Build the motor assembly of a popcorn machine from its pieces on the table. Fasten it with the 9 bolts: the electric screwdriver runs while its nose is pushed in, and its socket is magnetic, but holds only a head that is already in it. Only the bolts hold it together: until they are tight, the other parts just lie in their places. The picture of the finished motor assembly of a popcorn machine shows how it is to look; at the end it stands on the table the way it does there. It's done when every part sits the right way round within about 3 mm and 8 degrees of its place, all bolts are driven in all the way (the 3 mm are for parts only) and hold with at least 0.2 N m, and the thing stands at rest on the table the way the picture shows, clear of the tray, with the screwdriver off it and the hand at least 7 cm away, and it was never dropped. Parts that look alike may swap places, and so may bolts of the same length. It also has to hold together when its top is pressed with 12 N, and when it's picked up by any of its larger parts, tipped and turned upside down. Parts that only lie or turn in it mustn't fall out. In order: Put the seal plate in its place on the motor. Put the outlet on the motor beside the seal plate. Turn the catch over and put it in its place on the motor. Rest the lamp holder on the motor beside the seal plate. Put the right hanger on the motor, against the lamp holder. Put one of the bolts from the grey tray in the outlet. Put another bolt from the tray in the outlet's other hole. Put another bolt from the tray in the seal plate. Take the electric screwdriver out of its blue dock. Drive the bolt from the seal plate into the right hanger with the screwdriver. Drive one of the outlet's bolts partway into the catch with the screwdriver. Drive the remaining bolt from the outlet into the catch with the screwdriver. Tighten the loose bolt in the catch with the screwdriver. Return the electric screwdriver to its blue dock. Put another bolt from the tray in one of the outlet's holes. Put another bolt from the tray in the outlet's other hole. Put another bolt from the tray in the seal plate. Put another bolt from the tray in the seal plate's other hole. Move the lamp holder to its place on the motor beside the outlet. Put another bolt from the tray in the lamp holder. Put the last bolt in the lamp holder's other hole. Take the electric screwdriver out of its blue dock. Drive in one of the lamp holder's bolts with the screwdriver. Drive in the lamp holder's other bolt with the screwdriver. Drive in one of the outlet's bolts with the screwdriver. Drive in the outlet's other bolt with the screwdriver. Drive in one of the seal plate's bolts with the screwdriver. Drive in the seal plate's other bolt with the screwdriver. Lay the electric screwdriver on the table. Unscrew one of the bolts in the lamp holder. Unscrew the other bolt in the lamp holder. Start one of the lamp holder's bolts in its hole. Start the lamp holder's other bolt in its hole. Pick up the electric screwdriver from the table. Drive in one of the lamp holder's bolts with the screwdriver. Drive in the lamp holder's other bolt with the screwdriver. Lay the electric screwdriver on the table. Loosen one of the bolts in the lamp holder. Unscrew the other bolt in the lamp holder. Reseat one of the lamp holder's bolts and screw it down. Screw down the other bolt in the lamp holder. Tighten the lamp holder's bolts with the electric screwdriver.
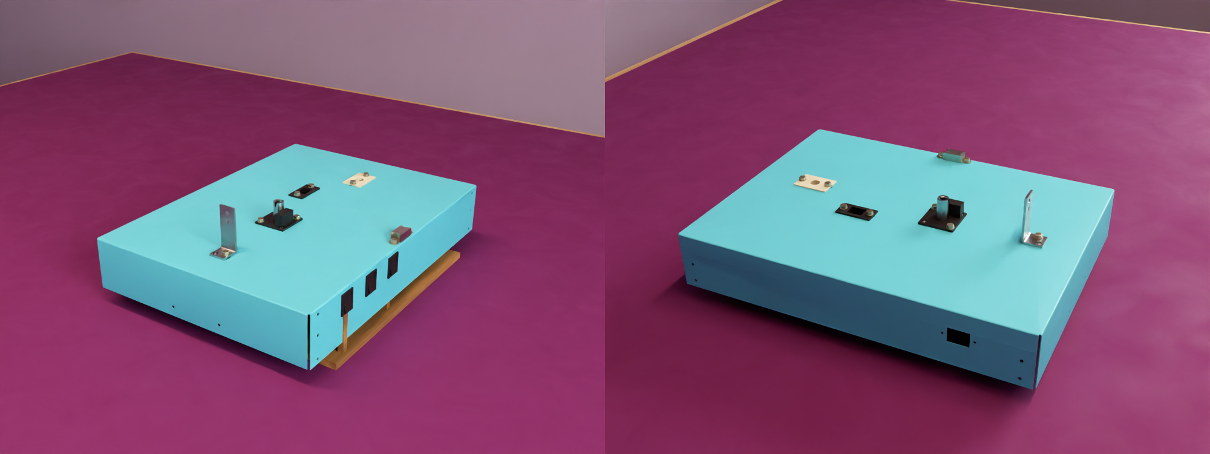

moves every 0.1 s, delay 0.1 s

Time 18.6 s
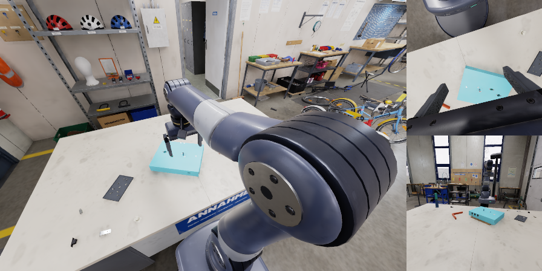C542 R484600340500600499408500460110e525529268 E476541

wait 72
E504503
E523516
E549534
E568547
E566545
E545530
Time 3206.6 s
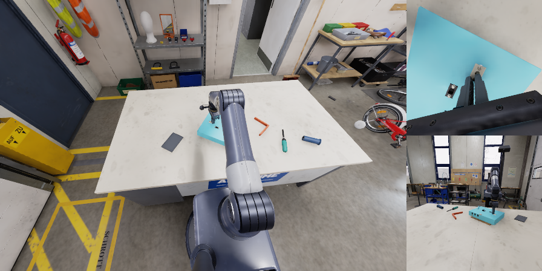C554 R513695423500600500468500595006e521588354 E494554

R501500500500460500500
R500500500501451500500
R500499500501450501500
R500499500500450500500
R500499500500451500500
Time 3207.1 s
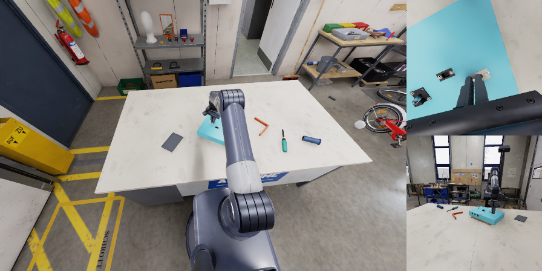C554 R513695423499600500411499546006e521588354 E494554

R500499499500451500500
R501499499501450500500
R501499500500450500500
R501499500500450500500
R500499499500451500500
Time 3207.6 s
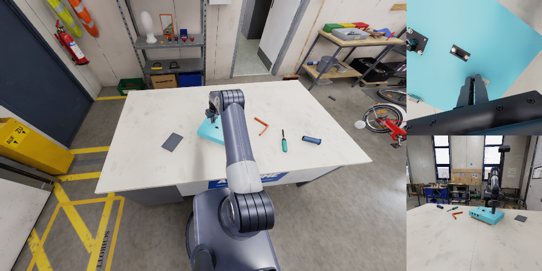C554 R513695423499600499416499446006e521589354 E494554

R500500499501450500500
R500500499500450500500
R501500499500450500500
R501500499500451500500
R501500499500451500500
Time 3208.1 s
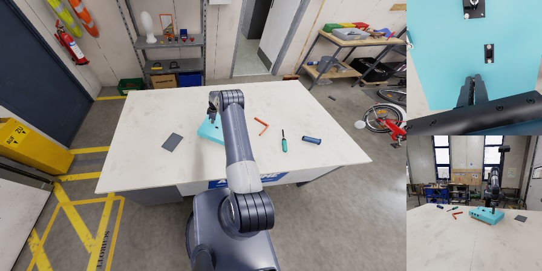C554 R513695423500600498494498400006e521588354 E494554

R501500500500450500500
R501499500500450500500
R501500500501451500500
R501500500501451500500
R501500500501449500500
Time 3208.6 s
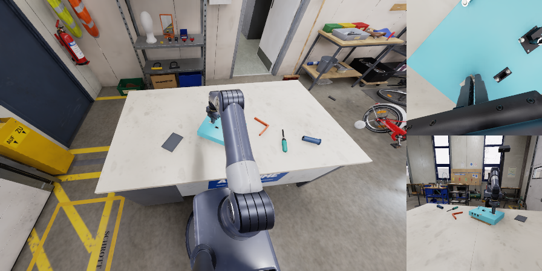C554 R513695423500600499572499430006e521589354 E494554

R501500500500454500500
R501500500500472500500
R501500500501490500500
hold
hold
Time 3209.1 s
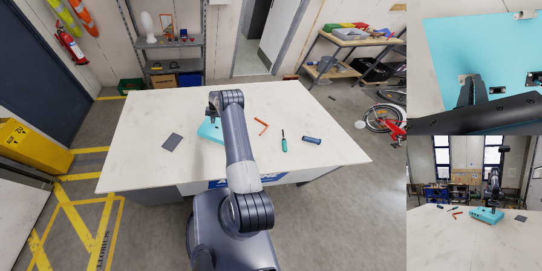C554 R513695423501600499598499478006e521588354 E494554

hold
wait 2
R501500500500501500514
R501500500500501500505
hold
hold
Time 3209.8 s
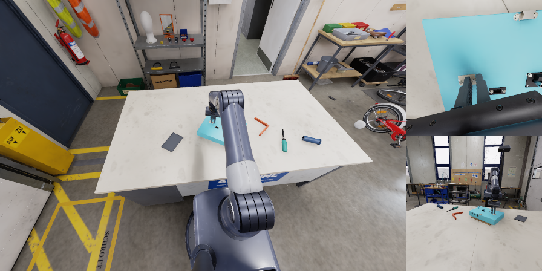C554 R513695423501600499597499478011e521589354 E494554

R501498499500502500500
R501499499500517500500
R501499500501537500500
R500499500501547500500
R500499499500550500500
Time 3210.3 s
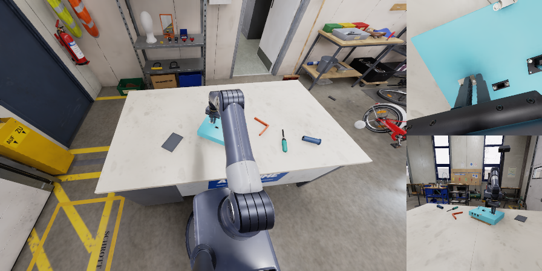C554 R513695423501600499577499436011e521588354 E494554

R500499499500550500500
R500499499500550500500
R500499499500550500500
R500499499500549500500
R500499499500550500500
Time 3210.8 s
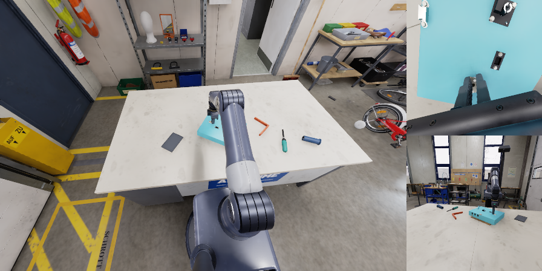C554 R513695423500600499492499400011e521589354 E494554

R500499499500549500500
R500500499500550500500
R500500498500550500500
R500499499501550500500
R501499500501550500500
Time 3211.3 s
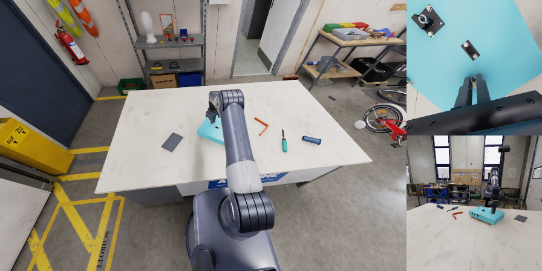C554 R513695423500600499414499449011e521588354 E494554

R501499499500549500500
R501499499500549500500
R500499500500549500500
R500499500500550501500
R500500499500550501500
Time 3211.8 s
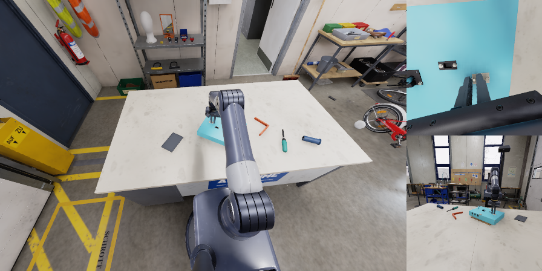C554 R513695423499600499408500539011e521588354 E494554

R501499499500550500500
R501499499500550500500
R500499499500549500500
R500500499500533500500
hold
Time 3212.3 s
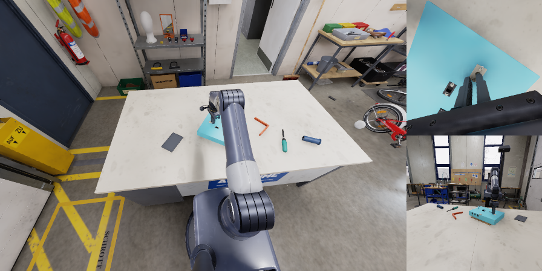C554 R513695423499600500466500594011e521588354 E494554

R501499499501502500500
hold
R500499499500500500500
hold
hold
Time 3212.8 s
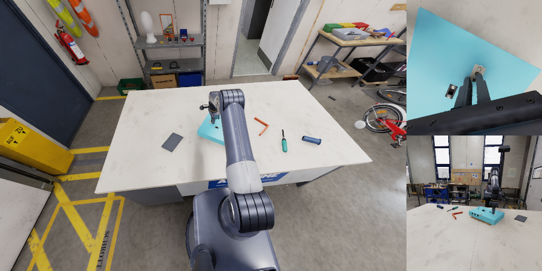C554 R513695423500600500471500596011e521588354 E494554

hold
hold
hold
hold
hold
hold
hold
hold
hold
hold
hold
hold
hold
hold
hold
hold
hold
hold
R501499499
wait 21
R500499499500500500489
hold
hold
hold
hold
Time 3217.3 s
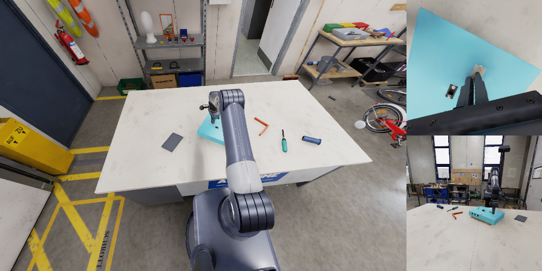C554 R513695423500600500471500596006e521588354 E494554

hold
hold
hold
hold
hold
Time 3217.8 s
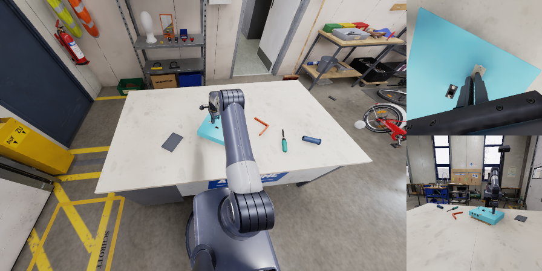C554 R513695423500600500471500596006e521588354 E494554

hold
hold
R501499500500499500500
R501499500500485500500
R501498500500465500500
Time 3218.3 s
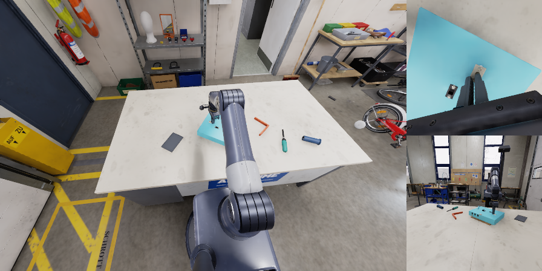C554 R513695423500600500470500595006e521588354 E494554

R501498500501453500500
R501498500501450500500
R501499500500450500500
R501499500500450500500
R501499500501450500500
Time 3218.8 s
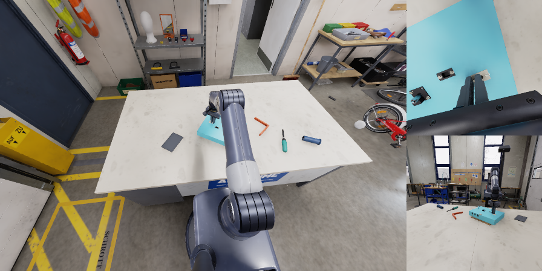C554 R513695423499600499406500534006e521588354 E494554

R501499500501450500500
R501499500500450500500
R501499500500451500500
R501499500501451500500
R501499501501451500500
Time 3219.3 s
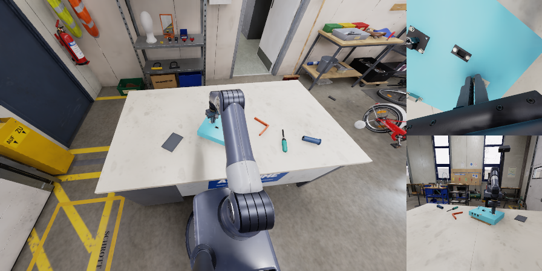C554 R513695423499600498418498443006e521588354 E494554

R501499501501450500500
R501499501501450500500
R501499501501451500500
R501499501501451500500
R501499501501450500500
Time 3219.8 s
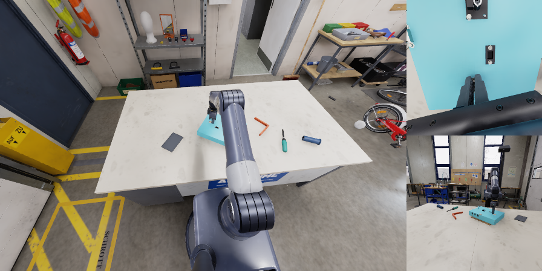C554 R513695423499600498489498401006e521589354 E494554

R501499500501450500500
R501499500501450500500
R501499500501451500500
R501499500501450500500
R501499500501451500500
